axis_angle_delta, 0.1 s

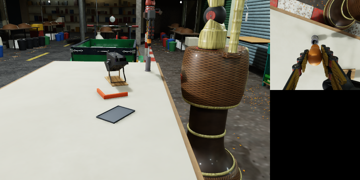R 411 -289 266, 0 0 -100, -38 93 0, 36. Base. Camera 436 1399 400, 4 -95 -31, -100 -5 1

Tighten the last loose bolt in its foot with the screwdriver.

position: 1.1 0.5 2.0; rotation: 0.78 0.60 0.18 0.2; gripper: 2.0
